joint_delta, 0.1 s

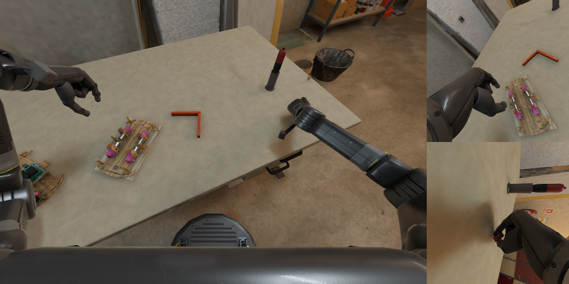R joints 42 48 -56 88 5 -55 17, 586 -390 13, 27 -66 -71, 93 37 0, 0, tips 2 39 121, 17 53 124, 6 45 62, -10 43 56, -22 42 51. L joints 35 45 6 126 57 -112 17, 412 330 257, 0 0 -100, -99 17 0, 23, tips 15 -21 124, 16 -74 126, 6 -44 74, -10 -41 66, -21 -39 60. Torso joints 271. Base. Head 0 55. Camera 91 1 586, 53 0 -85, 0 -100 0

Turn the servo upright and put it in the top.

R499500499499502501499500t510517495i503483492m500500500r500500500l501499501 L501500500500500500500501t500500500i500500500m500500500r500500500l500500500 B500500500
